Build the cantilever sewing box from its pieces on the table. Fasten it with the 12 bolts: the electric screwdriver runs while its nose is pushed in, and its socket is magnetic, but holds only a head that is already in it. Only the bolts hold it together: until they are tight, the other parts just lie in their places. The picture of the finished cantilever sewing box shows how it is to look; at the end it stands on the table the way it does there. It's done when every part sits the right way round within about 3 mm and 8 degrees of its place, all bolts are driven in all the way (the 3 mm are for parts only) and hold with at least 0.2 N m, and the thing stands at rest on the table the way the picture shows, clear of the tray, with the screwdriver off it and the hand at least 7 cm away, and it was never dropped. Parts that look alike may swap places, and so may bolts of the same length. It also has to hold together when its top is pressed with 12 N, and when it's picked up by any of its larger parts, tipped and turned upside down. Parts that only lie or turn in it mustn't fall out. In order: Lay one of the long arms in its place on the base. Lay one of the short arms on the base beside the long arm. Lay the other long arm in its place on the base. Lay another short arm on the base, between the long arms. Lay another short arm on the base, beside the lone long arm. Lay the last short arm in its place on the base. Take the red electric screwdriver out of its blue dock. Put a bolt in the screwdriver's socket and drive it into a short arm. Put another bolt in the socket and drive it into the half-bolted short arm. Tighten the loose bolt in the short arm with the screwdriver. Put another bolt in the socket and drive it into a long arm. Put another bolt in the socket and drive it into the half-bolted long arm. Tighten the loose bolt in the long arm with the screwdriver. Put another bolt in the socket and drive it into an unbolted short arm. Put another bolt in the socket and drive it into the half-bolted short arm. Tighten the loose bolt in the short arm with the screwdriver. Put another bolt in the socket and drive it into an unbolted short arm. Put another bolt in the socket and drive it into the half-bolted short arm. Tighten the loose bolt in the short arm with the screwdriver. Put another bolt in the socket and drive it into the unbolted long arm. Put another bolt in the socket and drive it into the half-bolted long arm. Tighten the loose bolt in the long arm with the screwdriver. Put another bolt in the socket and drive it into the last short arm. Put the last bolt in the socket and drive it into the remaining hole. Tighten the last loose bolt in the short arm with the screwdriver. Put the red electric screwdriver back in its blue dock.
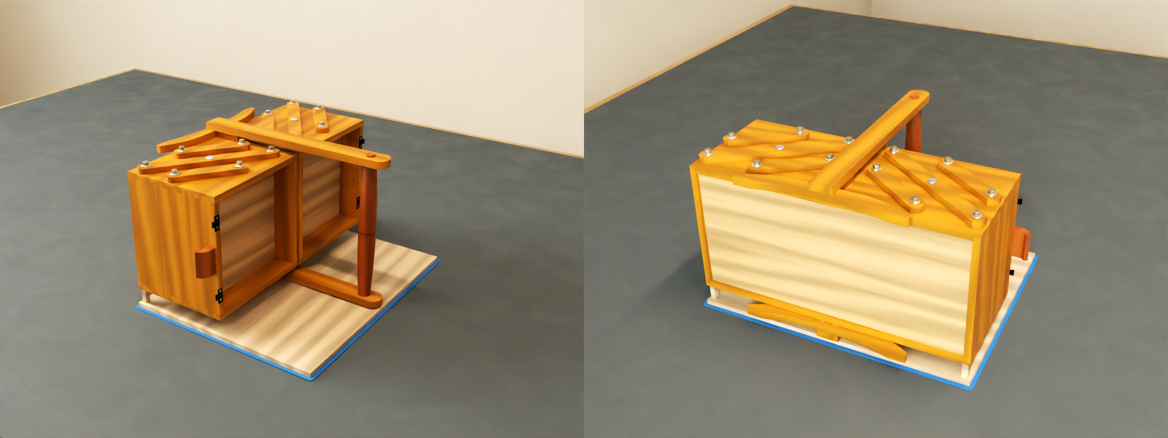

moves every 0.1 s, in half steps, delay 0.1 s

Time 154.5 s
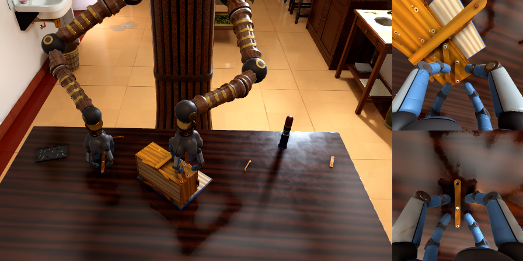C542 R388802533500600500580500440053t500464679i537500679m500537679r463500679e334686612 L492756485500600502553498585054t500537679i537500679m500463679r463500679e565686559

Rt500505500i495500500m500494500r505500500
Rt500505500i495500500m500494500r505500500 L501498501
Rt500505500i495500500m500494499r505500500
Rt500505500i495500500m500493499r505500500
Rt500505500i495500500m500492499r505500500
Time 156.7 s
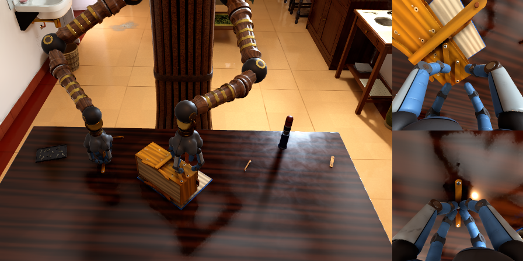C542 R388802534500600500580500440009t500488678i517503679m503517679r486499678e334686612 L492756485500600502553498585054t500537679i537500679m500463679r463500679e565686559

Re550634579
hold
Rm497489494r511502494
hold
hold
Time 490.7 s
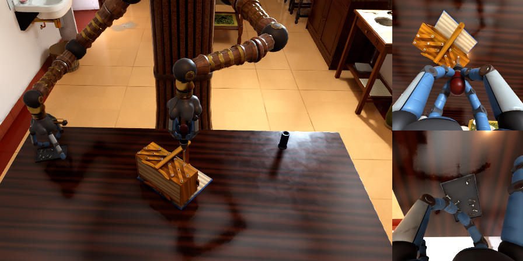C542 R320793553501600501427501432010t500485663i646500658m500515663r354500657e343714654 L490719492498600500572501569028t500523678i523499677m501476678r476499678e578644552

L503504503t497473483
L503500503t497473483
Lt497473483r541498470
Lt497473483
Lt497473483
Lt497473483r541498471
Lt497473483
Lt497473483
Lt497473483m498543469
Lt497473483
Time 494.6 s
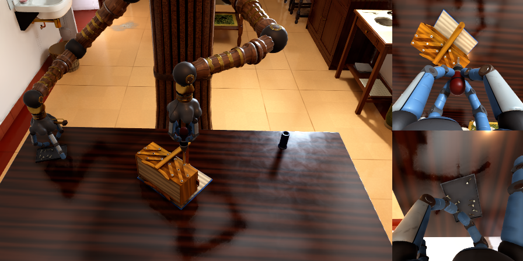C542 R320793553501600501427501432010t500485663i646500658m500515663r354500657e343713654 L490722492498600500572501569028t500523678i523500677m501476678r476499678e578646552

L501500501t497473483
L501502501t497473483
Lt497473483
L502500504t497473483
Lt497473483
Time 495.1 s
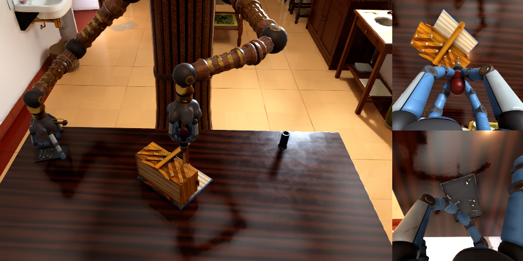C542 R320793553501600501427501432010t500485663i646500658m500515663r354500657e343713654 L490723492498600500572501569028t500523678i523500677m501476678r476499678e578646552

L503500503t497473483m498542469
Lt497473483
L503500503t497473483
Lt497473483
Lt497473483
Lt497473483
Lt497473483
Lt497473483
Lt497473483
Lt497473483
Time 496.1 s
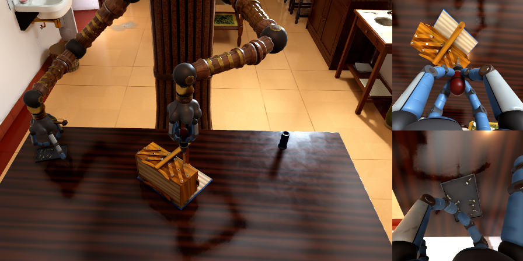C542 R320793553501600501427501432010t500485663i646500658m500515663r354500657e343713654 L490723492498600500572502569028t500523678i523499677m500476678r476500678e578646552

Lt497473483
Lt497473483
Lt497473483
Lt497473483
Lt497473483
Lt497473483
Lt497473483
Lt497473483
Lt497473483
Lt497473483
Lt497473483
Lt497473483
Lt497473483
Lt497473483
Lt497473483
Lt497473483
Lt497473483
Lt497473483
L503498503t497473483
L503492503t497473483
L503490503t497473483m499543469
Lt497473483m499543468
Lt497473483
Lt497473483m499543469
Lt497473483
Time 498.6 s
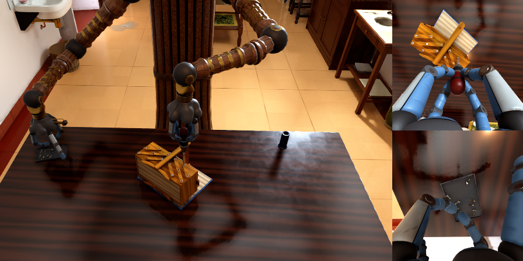C542 R320793553501600501427501432010t500485663i646500658m500515663r354500657e343713654 L490722493498600500572501569028t500523678i523500677m501476678r476499678e578646552

Lt497473483
Lt497473483
Lt497473483
Lt497473483
Lt497473483
Lt497473483
Lt497473483
Lt497473483
Lt497473483
Lt497473483
Lt497473483
Lt497473483r541499471
Lt497473483
Lt497473483
Lt497473483
Lt497473483
Lt497473483
Lt497473483
Lt497473483
Lt497473483
Lt497473483
Lt497473482m498543468
Lt497473482
Lt497473483
L503500503t497473483
L503504503t497473483
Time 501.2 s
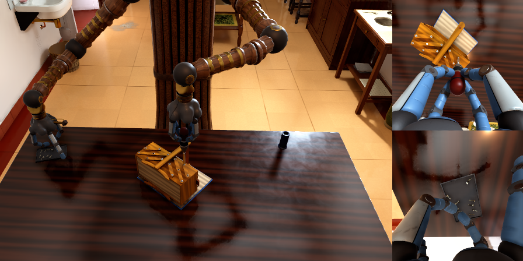C542 R320793553501600501427501432010t500485663i646500658m500515663r354500657e343713654 L490722492498600500572501569028t500523678i523499677m500476678r476500678e578646552

Lt497473483
Lt497473482
Lt497473483
Lt497473483r540498472
Lt497473483
Lt497473482r541498471
Lt497473483m499543469
Lt497473483
Lt497473483
Lt497473482
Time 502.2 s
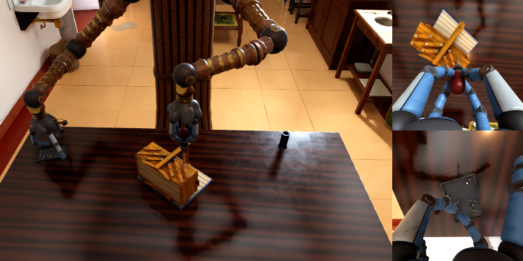C542 R320793553501600501427501432010t500485663i646500658m500515663r354500657e343713654 L490723492498600500572502569028t500523678i523499677m500476678r476500678e578647552

Lt497473482
Lt497473482
Lt497473482
Lt497473482
Lt497473482
Lt497473482
Lt497473482
Lt497473482
Lt497473482
Lt497473482
Lt497473482
Lt497473482
Lt497473482
Lt497473482
Lt497473482
Lt497473482
Lt497473482
Lt497473482
Lt497473482
L503498503t497473482i463501474
L503500503t497473482
Lt497473483
L503502503t497473483m499542469r540498472
Lt497473482
Lt497473483r541498471
Lt497473483
Lt497473483
L501502501t497473482
Lt497473482
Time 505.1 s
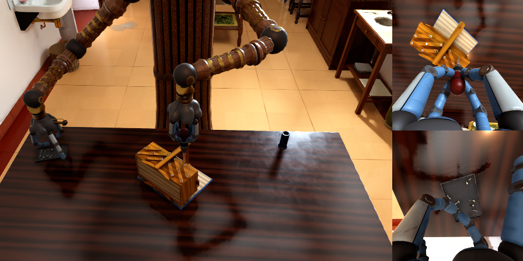C542 R320793553501600501427501432010t500485663i646500658m500515663r354500657e343713654 L490723492498600500572502569028t500523678i523499677m501476678r476500678e578647552

Lt497473483
L502502504t497473483
Lt497473483
Lt497473482
L503504503t497473482
Lt497473483
Lt497473483r540498472
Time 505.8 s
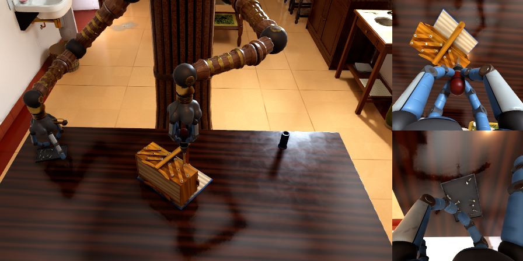C542 R320793553501600501427501432010t500485663i646500658m500515663r354500657e343713654 L490724492498600500572502569028t500523677i523499677m501476678r476499678e578647552

Lt497473483
Lt497473483r541498471
Lt497473483
Lt497473483
Lt497473483
L502504504t497473483
Lt497473483
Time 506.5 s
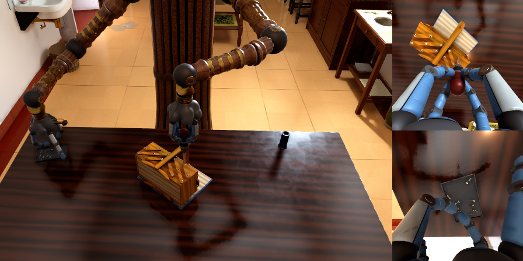C542 R320793553501600501427501432010t500485663i646500658m500515663r354500657e343713654 L490724492498600500572502569028t500523677i523499677m501476678r476499678e578647552

Lt497473483r540498472
Lt497473483
Lt497473483r541498471
Lt497473483
L503504503t497473483
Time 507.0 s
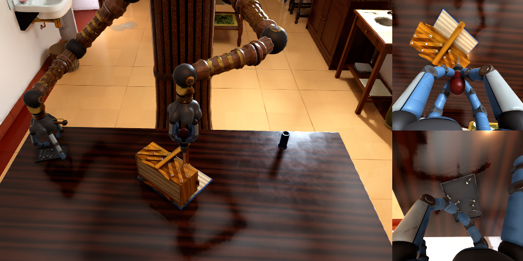C542 R320793553501600501427501432010t500485663i646500658m500515663r354500657e343713654 L490724492498600500572502569028t500523677i523499677m501476678r476499678e578647552

Lt497473483r540498472
Lt497473483
Lt497473483r541498471
Lt497473483
L502504504t497473483
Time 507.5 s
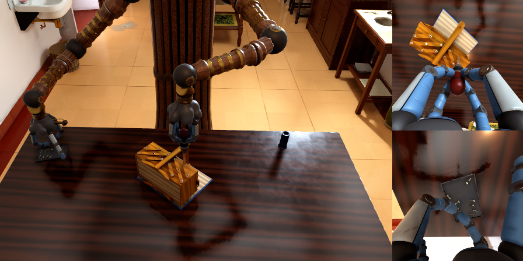C542 R320793553501600501427501432010t500485663i646500658m500515663r354500657e343713654 L490724492498600500572502569028t500523677i523499677m501476678r476499678e578647552

Lt497473483
L503504503t497473483r540498472
Lt497473483
Lt497473483
Lt497473483
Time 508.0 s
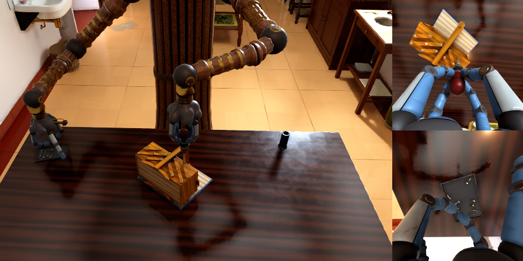C542 R320793553501600501427501432010t500485663i646500658m500515663r354500657e343713654 L490724492498600500572502569028t500523677i523499677m501476678r476499678e578647552

Lt497473483
Lt497473483
Lt497473483
Lt497473483
Lt497473483
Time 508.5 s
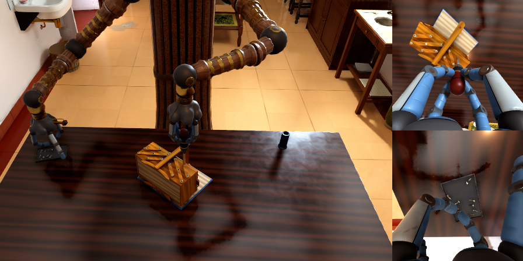C542 R320793553501600501427501432010t500485663i646500658m500515663r354500657e343713654 L490724492498600500572502569028t500523677i523499677m501476678r476499678e578647552

Lt497473483
Lt497473483
Lt497473483
Lt497473483
Lt497473483
Lt497473483
Lt497473483
Lt497473483
Lt497473483
Lt497473483
Lt497473483r541499471
Lt497473483
Lt497473483
Lt497473483
Lt497473483
Lt497473483
Lt497473483
Lt497473483
Lt497473483
Lt497473483
Lt497473483
Lt497473483
Lt497473483
L502504504t497473483
Lt497473483
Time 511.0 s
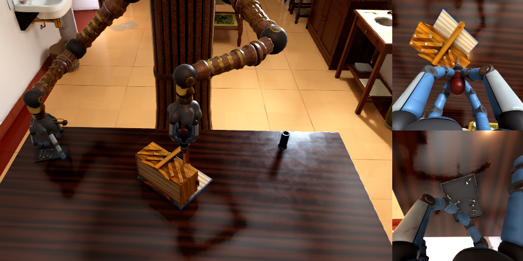C542 R320793553501600501427501432010t500485663i646500658m500515663r354500657e343713654 L490724492498600500572502569028t500523677i523499677m501476678r476500678e578647552

Lt497473483r540498472
L501504501t497473483
Lt497473483
L503504503t497473483
Lt497473483
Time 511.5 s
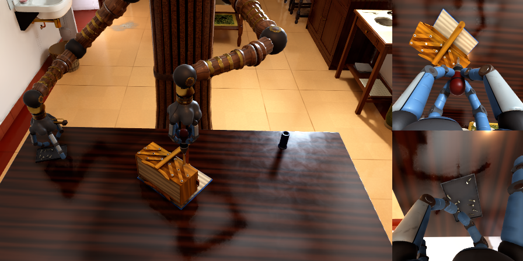C542 R320793553501600501427501432010t500485663i646500658m500515663r354500657e343713654 L490724492498600500572502569028t500523677i523499677m500475678r476499678e578648552

Lt497473483
L502504504t497473483
Lt497473483
Lt497473483
Lt497473483
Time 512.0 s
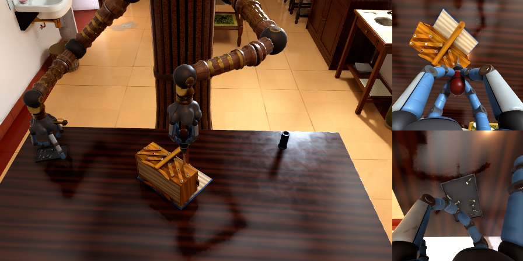C542 R320793553501600501427501432010t500485663i646500658m500515663r354500657e343713654 L490724492498600500572502569028t500523677i523499677m500476678r476499678e578648552

Lt497473483
Lt497473483
Lt497473483
Lt497473483
Lt497473483
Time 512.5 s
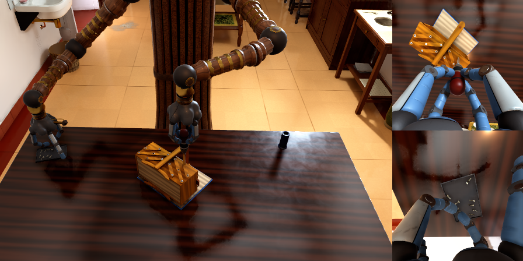C542 R320793553501600501427501432010t500485663i646500658m500515663r354500657e343713654 L490725492498600500572502569028t500523677i523499677m500476678r476499678e578648552

Lt497473483
Lt497473483
Lt497473483
Lt497473483
Lt497473483
Lt497473483
Lt497473483
Lt497473483
Lt497473483
Lt497473483
Lt497473483
Lt497473483
Lt497473483
Lt497473483
Lt497473483i463500474
Lt497473483
Lt497473483
Lt497473483
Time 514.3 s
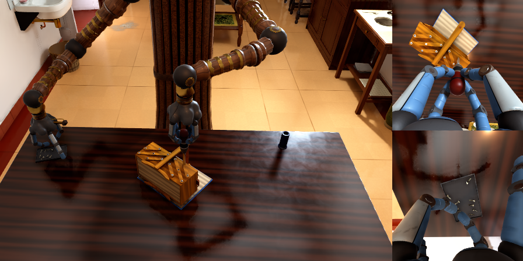C542 R320793553501600501427501432010t500485663i646500658m500515663r354500657e343713654 L490725492498600500572502569028t500523677i523499677m500475678r476499678e578648552

Lt497473483
Lt497473483
Lt497473483i463501474
Lt497473483
L503504503t497473483
Lt497473483
Lt497473483
Lt497473483
Lt497473483
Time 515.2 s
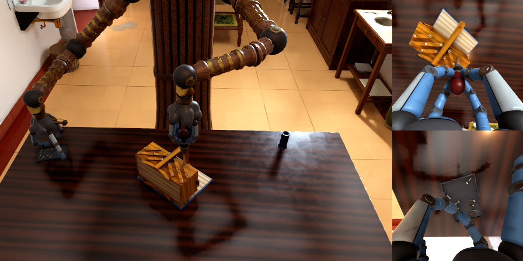C542 R320793553501600501427501432010t500485663i646500658m500515663r354500657e343713654 L490725492498600500572502569028t500523677i523499677m500475678r476499678e578648552

Lt497473483
Lt497473483
L503504503t497473483
Lt497473483
Lt497473483
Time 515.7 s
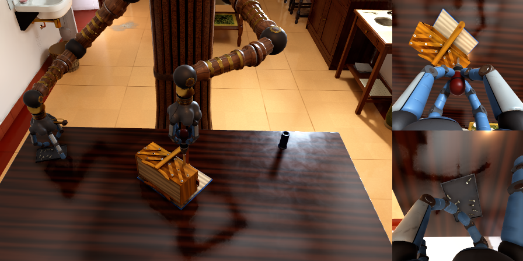C542 R320793553501600501427501432010t500485663i646500658m500515663r354500657e343713654 L490725492498600500572502569028t500523677i523499677m500475678r476499678e578648552

Lt497473483
L502504504t497473483
Lt497473483
Lt497473483
L501504501t497473483
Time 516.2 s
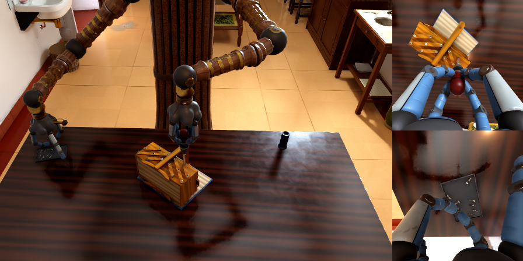C542 R320793553501600501427501432010t500485663i646500658m500515663r354500657e343713654 L490725493498600500572502569028t500523677i522497677m497475678r475502678e578648552

Lt497473483i465505475m506543469r540493473
Lt497474483i467507475m509543468r541491473
Lt497473483m505543469r541494472
Lt497473483r541496471
L503504503500500500500t497473483i463502474
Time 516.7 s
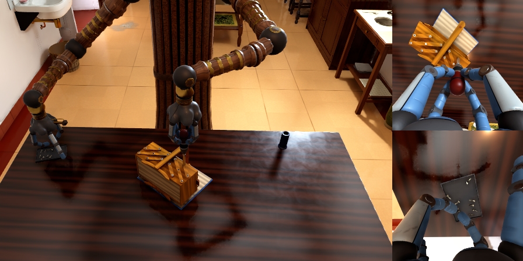C542 R320793553501600501427501432010t500485663i646500658m500515663r354500657e343713654 L490725492498600500572502570028t500523677i523500677m501475678r476499678e577648552

Lt497473483
Lt497473483r540498472
Lt497473483m499543469
Lt497473483
Lt497473483
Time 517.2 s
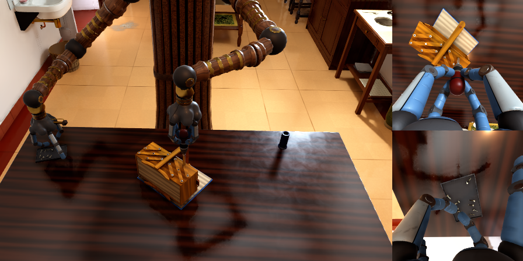C542 R320793553501600501427501432010t500485663i646500658m500515663r354500657e343713654 L490725492498600500572502570028t500523677i523500677m502476678r476499678e577648552

Lt497473483i463501474
Lt497473483r540499472
Lt497473483
Lt497473483
L503502503t497473483
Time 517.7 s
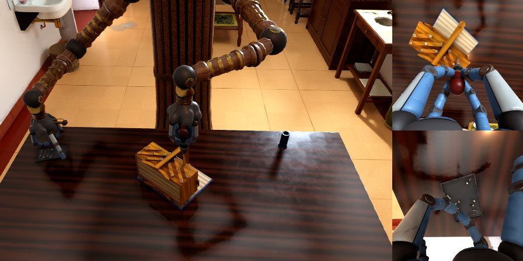C542 R320793553501600501427501432010t500485663i646500658m500515663r354500657e343713654 L490725492498600500572502570028t500523677i523500677m502476678r476499678e577648552

L503498503t497473483
L503494503t497473483
L503492503t497473483
L502490504t497473483i463500474m499543468
L502484504t497473483
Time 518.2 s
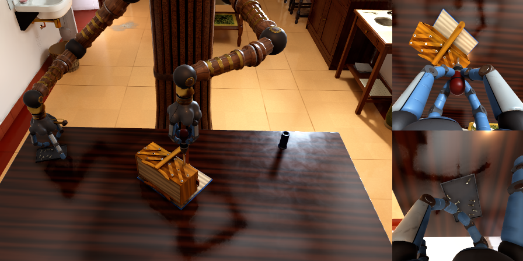C542 R320793553501600501427501432010t500485663i646500658m500515663r354500657e343713654 L490725492498600500572501570028t500523678i523500677m501476678r476499678e578648552

L503482503t497473483
L503484503t497473483
L503488503t497473483m499543468
L501492501t497473483
Lt497473483
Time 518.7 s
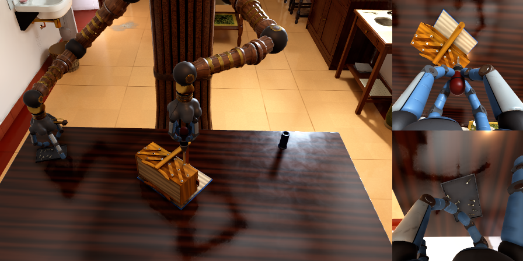C542 R320793553501600501427501432010t500485663i646500658m500515663r354500657e343713654 L490722492498600500572501570028t500523678i523500677m501476678r476499678e578647552

Lt497473483
Lt497473483
Lt497473483r540499472
Lt497473483
Lt497473483
Lt497473483
Lt497473483
Lt497473483
Lt497473483
Lt497473483
Lt498473483
Lt498473483
Lt498473483
Lt498473483
Lt498473483
Lt498473483
Lt498473483
Lt498473483
Lt498473483
Lt498473483m499543468
Lt498473483
Lt498473483
Lt498473483
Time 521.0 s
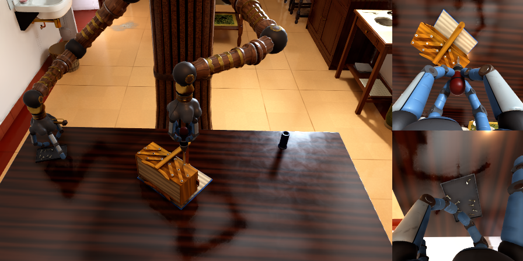C542 R320793553501600501427501432010t500485663i646500658m500515663r354500657e343713654 L490722492498600500572501570028t500523678i523500677m501476678r476500678e578647552

Lt498473483
Lt498473483
Lt498473483
Lt498473483
Lt498473483
Lt498473482
Lt498473482
Lt498473482
Lt498473483
Lt498473483
Lt498473482
Lt498473482
Lt498473482
Lt498473482
Lt498473482
Lt498473482
Lt498473482
Lt498473482
Lt498473482
Lt498473482
Lt498473482
Lt498473482
Lt498473482
Lt498473482
Lt498473482
Lt498473482
Lt498473482
Lt498473482
Lt498473482
Lt498473482i462501473
Lt498473482
Lt498473482
Lt498473482
Lt498473482
Lt498473482
Lt498473482
Lt498473482
Lt498473482
Lt498473482
Lt498473482
Lt498473482
Lt498473482
L503486500t498473482
L504474496t498473482e493484496
Re500500492 L508472480t498473482
L514480461t498473482r539499472
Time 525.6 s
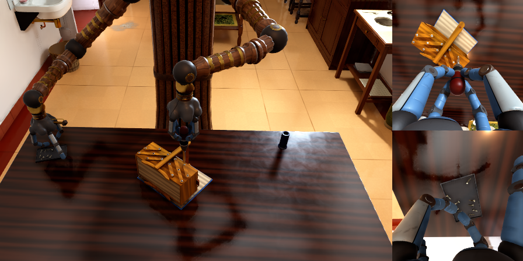C542 R320793553501600501427501432010t500485663i646500658m500515663r354500657e343714654 L490719492498600500572501570028t500523678i523500677m501476678r476500678e578645552

L515486454499500501500t498473482
L515494454t498473482
L513492460497500500500t498473482
L510492471t498473482
L508496483t498473482
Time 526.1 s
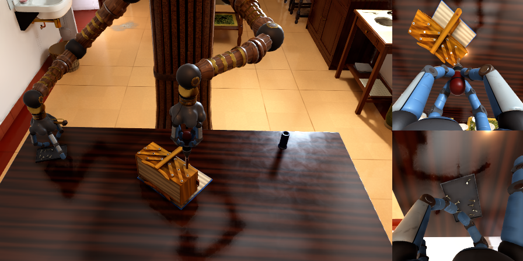C542 R320793553501600501427501432010t500485663i646500658m500515663r354500657e343713654 L493717479498600499572502570028t500523678i523500677m501476678r476500678e573643550

L505502491t498473482
L504504498t498473482
Lt498473482
Lt498473482
Lt498473482
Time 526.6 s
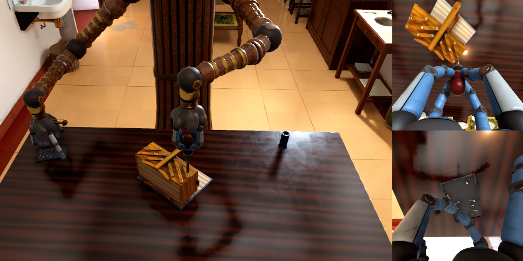C542 R320793553501600501427501432010t500485663i646500658m500515663r354500657e343713654 L494718476498600499572502570028t500523678i523500677m501476678r476500678e571644550

L503496503499500501500t498473482
Lt498473482
Lt498473482
Lt498473482
Lt498473482
Lt498473482
Lt498473482
Lt498473482
Lt498473482
Lt498473482
Lt498473482
Lt498473482
Lt498473482
Lt498473483
Lt498473483
Lt498473482
Lt498473482
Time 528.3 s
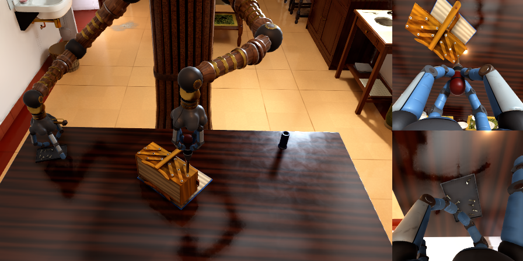C542 R320793553501600501427501432010t500485663i646500658m500515663r354500657e343713654 L494718476498600498572503569028t500523678i523500677m501476678r476500678e572644550

Lt498473482
Lt498473483r539498473
Lt498473483
Lt498473482
Lt498473482
Lt498473482
Lt498473482
Lt498473482
Lt498473482
Lt498473482
Lt498473482
Lt498473482
Lt498473482
Lt498473482
Lt498473482
Lt498473482
Lt498473482
Lt498473482
Lt498473482
Lt498473483
Lt498473483
Lt498473482
Lt498473482
Lt498473482
Lt498473483m499543469
Lt498473483
Lt498473483
Lt498473483
Lt498473483
Lt498473483
Lt498473483
Lt498473483
Lt498473483
Lt498473483
Lt498473483
L502500504t498473483
L502508504t498473483
L503512506t498473483
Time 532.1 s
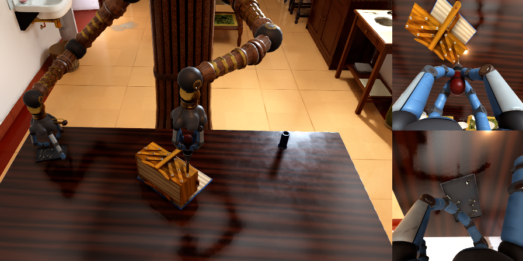C542 R320793553501600501427501432010t500485663i646500658m500515663r354500657e343713654 L494718476498600498572503569028t500523678i523500677m501476678r476500678e572644550

L503512506t498473483e493504499
L503512506t498473483
L503510506t498473483
L502506504t498473483
Lt498473483
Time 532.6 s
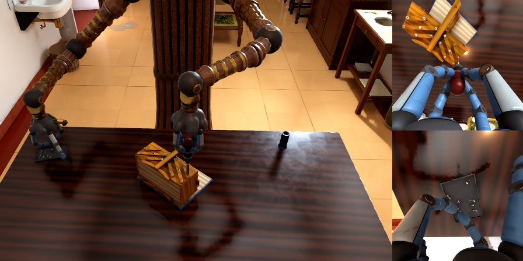C542 R320793553501600501427501432010t500485663i646500658m500515663r354500657e343713654 L494722477498600498572503569028t500523678i523500677m501476678r476500678e572646550

Lt498473483
Lt498473483
Lt498473483
Lt498473483
Lt498473483
Lt498473483
Lt498473483
Lt498473483
Lt498473483
Lt498473483
Lt498473483
Lt498473483
Lt498473483
Lt498473483
Lt498473483
Lt498473483
Lt498473483
Lt498473483
Lt498473483
Lt498473483
Lt498473483
Lt498473482
Lt498473482
Lt498473483
Lt498473483
Lt498473483
Lt498473482
L504500504t498473482
L504502504t498473483
L503502503t498473483
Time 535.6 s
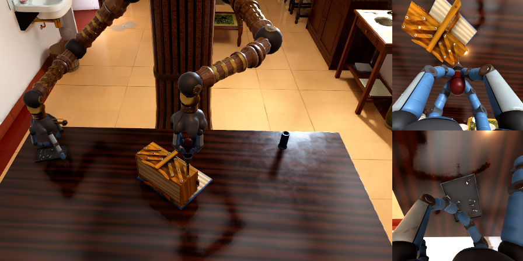C542 R320793553501600501427501432010t500485663i646500658m500515663r354500657e343713654 L494723477498600498572503570028t500523678i523500677m501476678r476500678e572646550

L503500503t498473483
L502498504t498473482
L502500504t498473483
Lt498473483
L503502503t498473483
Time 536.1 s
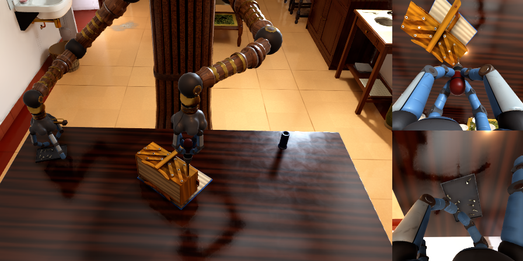C542 R320793553501600501427501432010t500485663i646500658m500515663r354500657e343713654 L494724477497600498572503569028t500523678i523499677m501476678r476500678e572647551

Lt498473482
Lt498473482
L501504501t498473483
Lt498473483
Lt498473483i462502473
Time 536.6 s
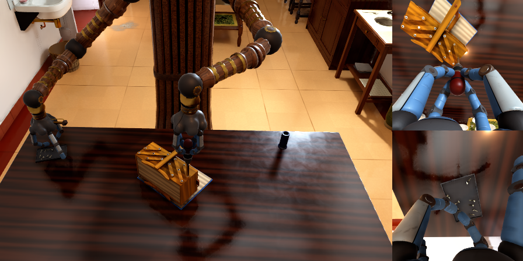C542 R320793553501600501427501432010t500485663i646500658m500515663r354500657e343713654 L494724477497600498572503569028t500523678i523499677m501476678r476500678e572647551

Lt498473482
Lt498473483m500543469
Lt498473483
L503504503t498473483
Lt498473482i462501473
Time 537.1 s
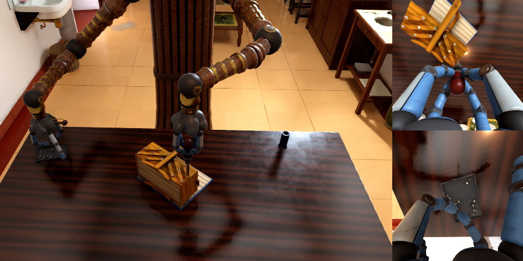C542 R320793553501600501427501432010t500485663i646500658m500515663r354500657e343713654 L494724477498600498572503569028t500523678i523500677m501476678r476499678e572647551

Lt498473482
Lt498473483
Lt498473483
Lt498473483
Lt498473482
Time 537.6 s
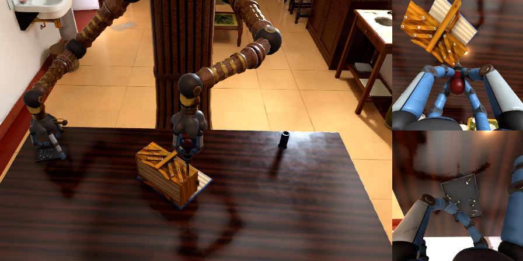C542 R320793553501600501427501432010t500485663i646500658m500515663r354500657e343713654 L494724477498600498572503569028t500523678i523500677m501476678r476499678e572647551

Lt498473482
L503504503t498473483
Lt498473483
Lt498473483m499542469
Lt498473482
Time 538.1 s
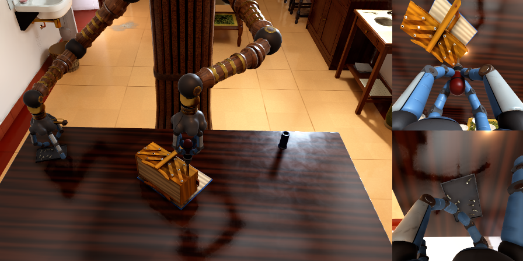C542 R320793553501600501427501432010t500485663i646500658m500515663r354500657e343713654 L494724477498600498572503569028t500523678i523500677m501476678r476499678e572647551

L503504503t498473483r539499473
Lt498473483m499543469
Lt498473483
L503504503t498473483
Lt498473483
